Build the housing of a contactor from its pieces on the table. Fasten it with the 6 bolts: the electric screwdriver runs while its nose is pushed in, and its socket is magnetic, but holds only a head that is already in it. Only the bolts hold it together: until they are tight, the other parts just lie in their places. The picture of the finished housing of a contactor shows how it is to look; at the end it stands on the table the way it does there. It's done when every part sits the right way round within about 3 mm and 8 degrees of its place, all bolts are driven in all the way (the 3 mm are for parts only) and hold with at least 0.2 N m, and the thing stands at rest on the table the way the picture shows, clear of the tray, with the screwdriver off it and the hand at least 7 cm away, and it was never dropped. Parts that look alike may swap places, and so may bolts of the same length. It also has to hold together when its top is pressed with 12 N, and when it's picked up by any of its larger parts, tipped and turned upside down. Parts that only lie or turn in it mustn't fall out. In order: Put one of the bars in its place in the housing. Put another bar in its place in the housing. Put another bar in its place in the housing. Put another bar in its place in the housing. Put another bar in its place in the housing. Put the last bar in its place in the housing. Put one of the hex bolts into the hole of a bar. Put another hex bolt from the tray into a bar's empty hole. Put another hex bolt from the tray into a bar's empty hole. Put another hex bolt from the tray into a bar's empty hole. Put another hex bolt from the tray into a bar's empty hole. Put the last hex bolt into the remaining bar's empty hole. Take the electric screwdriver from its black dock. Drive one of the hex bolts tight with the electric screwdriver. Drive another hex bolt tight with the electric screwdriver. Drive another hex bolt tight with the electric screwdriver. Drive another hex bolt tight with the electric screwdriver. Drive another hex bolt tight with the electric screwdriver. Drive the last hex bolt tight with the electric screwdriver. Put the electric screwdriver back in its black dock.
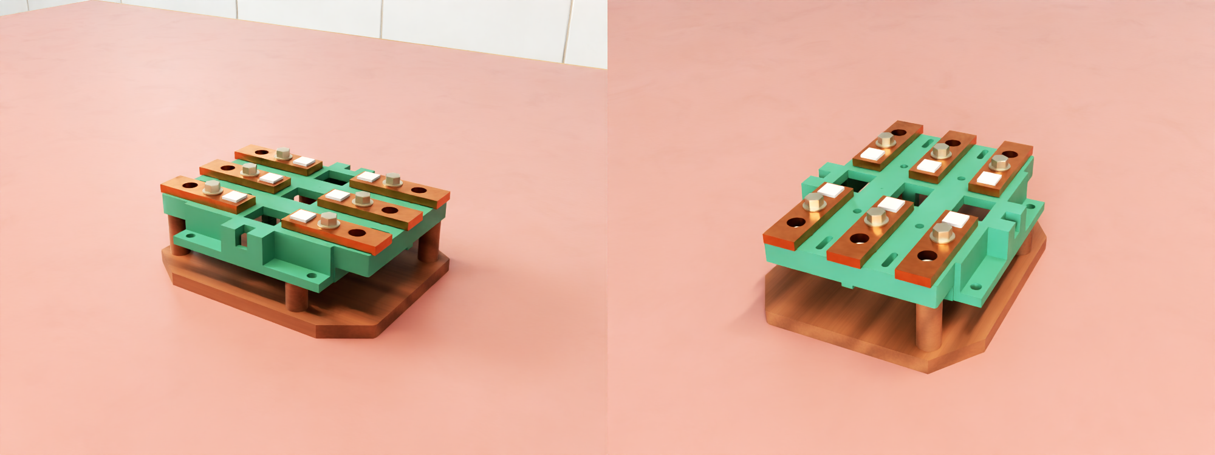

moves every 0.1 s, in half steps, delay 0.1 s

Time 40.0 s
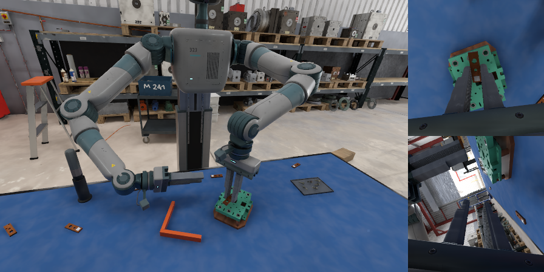C526 R506612388597508525481587546024e386562421 L530619367497600500421497561016e594524422

L508534502501476494500
L503522503
hold
L501504502
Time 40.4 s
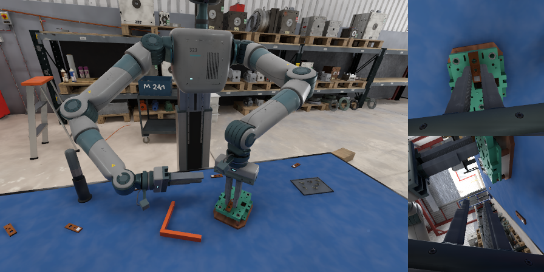C526 R506612388597508525481587546024e386562421 L531624367500600501413500549016e590528422

hold
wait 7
L503500503500500502500
L503504503
L503506505
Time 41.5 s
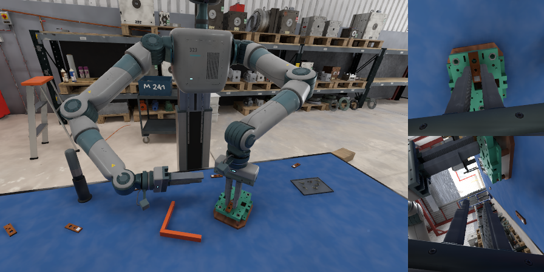C526 R506612388597508525481587546024e386562421 L531625367500600501413500549016e590528422

L501508504
L501506502
L502506500
hold
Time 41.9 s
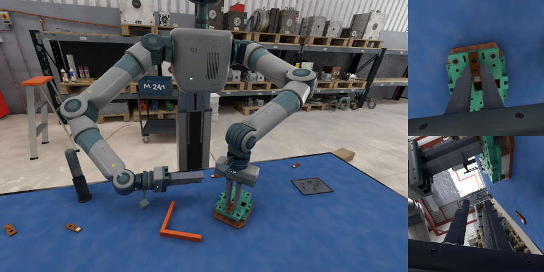C526 R506612388597508525481587546024e386562421 L531626368499600501413499549016e590529422

L502500499
L504498501498502500500
L503498503
L503498505
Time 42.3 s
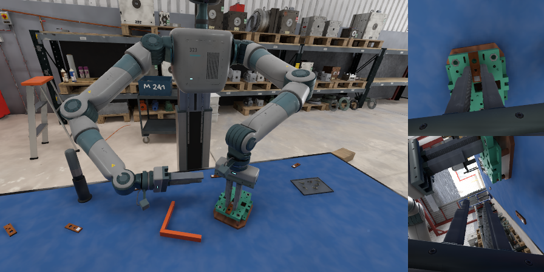C526 R506612388597508525481587546024e386562421 L531627367499600501413499549016e590530422

L501498506500500500500
L497498503
L498498501
hold
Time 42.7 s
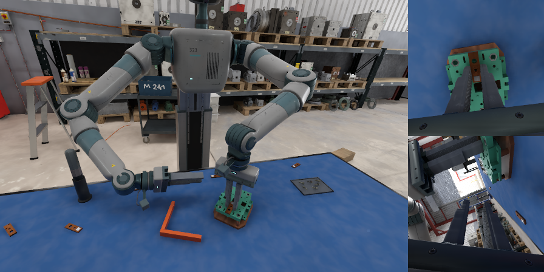C526 R506612388597508525481587546024e386562421 L531627367499600500413499550016e591530422

L502500500
L501502502
L501504502
hold
L501504504
hold
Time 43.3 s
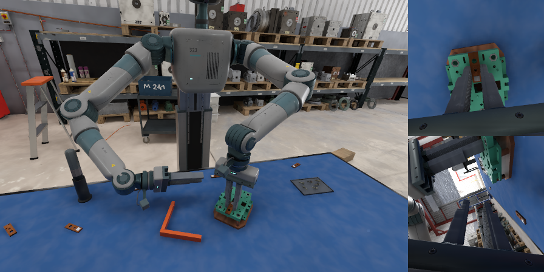C526 R506612388597508525481587546024e386562421 L531627367499600500413499550016e590530422

hold
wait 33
L501504504500500500514
L501504504500500500506
L503502503
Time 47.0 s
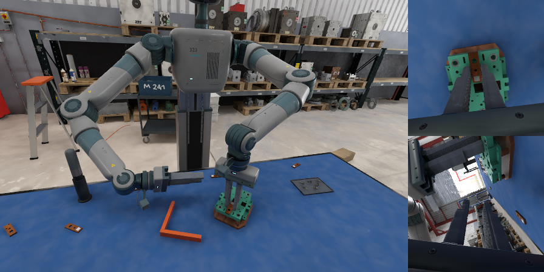C526 R506612388597508525481587546024e386562421 L531627367499600500413499550030e590530422

L501498502e492496498
L503490503
L508474508
L519456517500504500500
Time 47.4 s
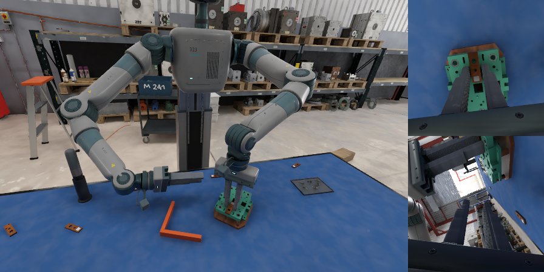C526 R506612388597508525481587546024e386562421 L531627367499600500413499550022e590529422

L537444534500506500500
L556444549500508500503
L579450565500510500500
L593462576502512500505
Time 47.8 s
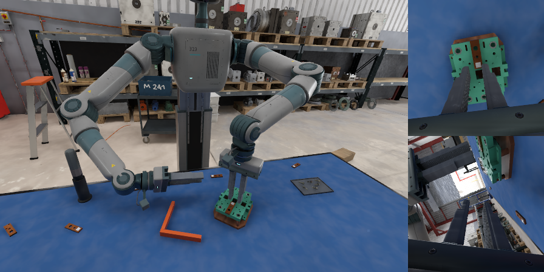C526 R506612388597508525481587546024e386562421 L536620371500600500415500552025e598524424

L601472584502514500500
L603480591502514500505
L605486594502514500500
L607490592502514500505e605480575
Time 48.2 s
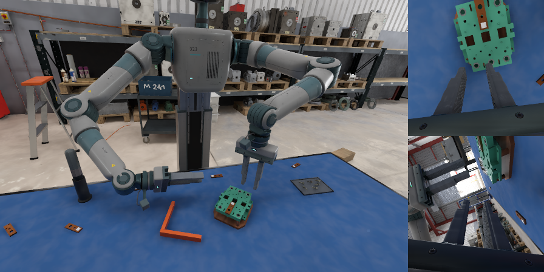C526 R506612388597508525481587546024e386562421 L551615384499600500418500558035e616519432

L606492590502514500500
L606494588502514500505
L604498589502512500500
L602500589502512500505
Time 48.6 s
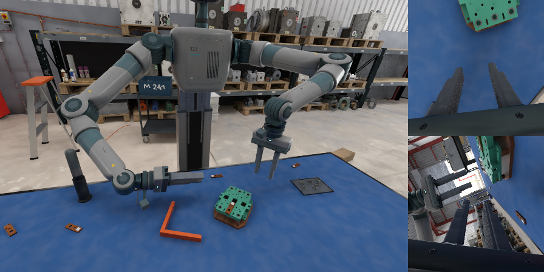C526 R506612388597508525481587546024e386562421 L568613398499600500423499564045e633515445

L600502588502514500500e580488594
Re503504497 L600504586500514500505
L602508587500514500500
L606510590500512500504
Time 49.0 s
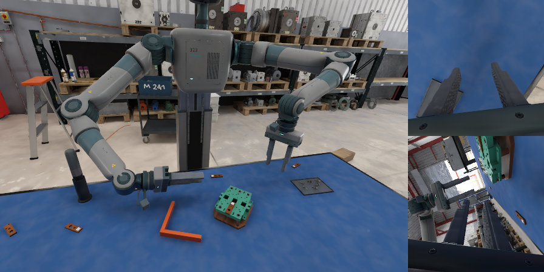C526 R506612389597508525481587546024e386563421 L584614412499600500428499570055e647514461

L609516593502514500500
L607520592502514500500
L606522590500514500500
L604526589500512500500
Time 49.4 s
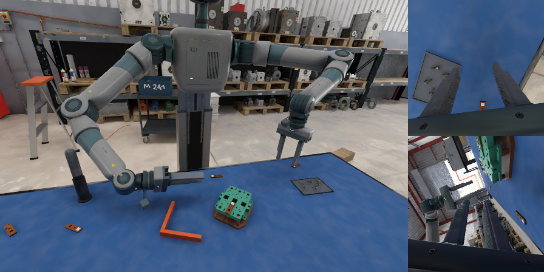C526 R506612388597508525481587546024e386562421 L602616426498600500434499575059e658513480

L600530588500512500500
L595536585500512498500e526500605
L582546576500512498500
L565554561500510498500
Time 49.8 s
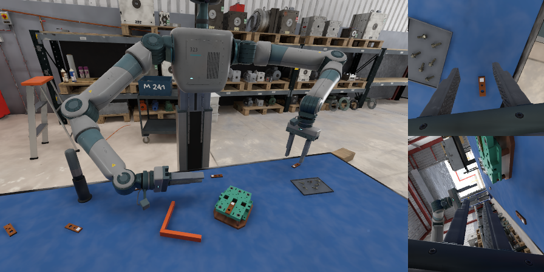C526 R506612389597508525481587546024e386562421 L618621440498600500439499580059e664514501

L543554543500508500500
L524550528
L511538513
L505526505
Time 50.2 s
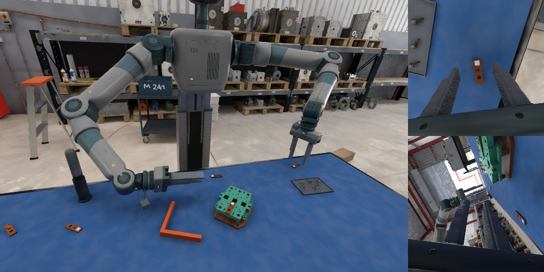C526 R506612388597508525481587546024e386563421 L627630448498600500444499583059e666515509

hold
hold
hold
hold
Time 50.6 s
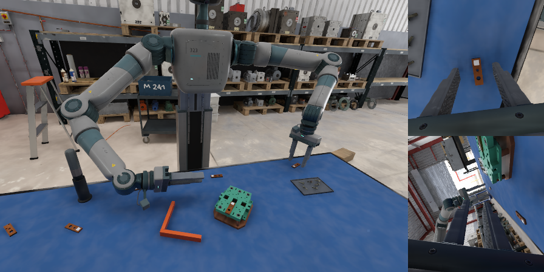C526 R506612388597508525481587546024e386563421 L628633448498600500444499583059e665517508

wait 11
L498500501500500500495
L497502503
L499504504500502500487
L499506504
